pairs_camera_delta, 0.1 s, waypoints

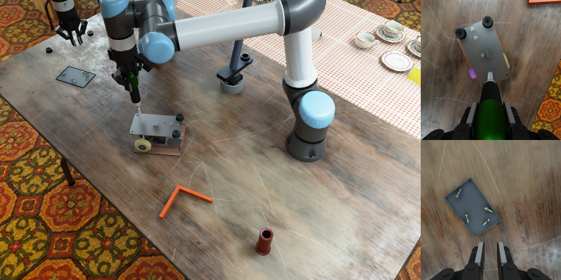R -547 -409 1494, 1 63 78, 84 -42 33, 16. L -254 -188 1181, 0 62 78, -46 69 -55, 31. Camera 1859, 0 -63 -78

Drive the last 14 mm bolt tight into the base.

R: position x=+0 y=+0 z=+0 rotation rx=+0.5 ry=-0.2 rz=+0.2 grip=+1 | L: position x=+0 y=+3 z=+4 rotation rx=+0.0 ry=-0.2 rz=+0.2 grip=-30
